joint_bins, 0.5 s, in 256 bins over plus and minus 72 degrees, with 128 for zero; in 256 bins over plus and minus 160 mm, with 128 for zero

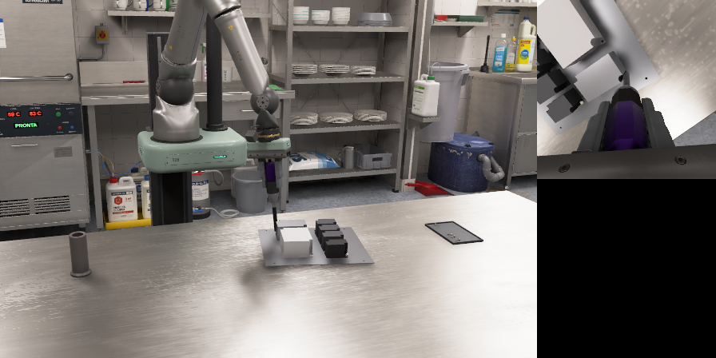R joints -6 30 25 130 -38 19 -75, 402 197 152, 11 7 -99, -66 -74 -13, 31. Torso joints 583. Base. Camera 1755 -285 595, -90 31 -29, 32 95 2

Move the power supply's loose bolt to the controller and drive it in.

136 131 138 127 117 132 99 48 128 128 128 128
